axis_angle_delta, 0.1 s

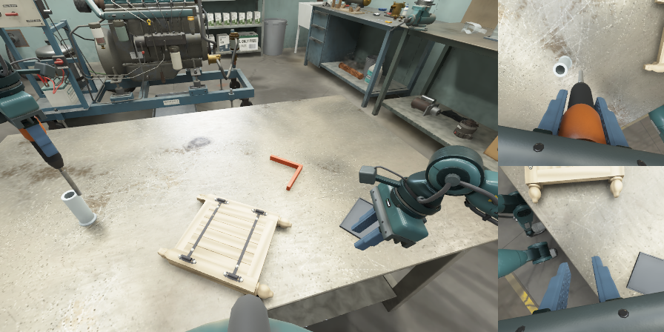R 376 -231 159, 6 34 -94, 98 -18 0, 30. L 511 439 290, 1 -1 -100, -56 -83 0, 37. Base. Head 0 41. Camera 114 0 580, 75 0 -66, 0 -100 0

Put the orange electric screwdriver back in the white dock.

right position: 0.0 0.0 0.0
left position: 1.1 3.4 0.1; rotation: 0.00 -0.02 1.00 13.0; gripper: 2.7
base: 0.0 0.0 0.0
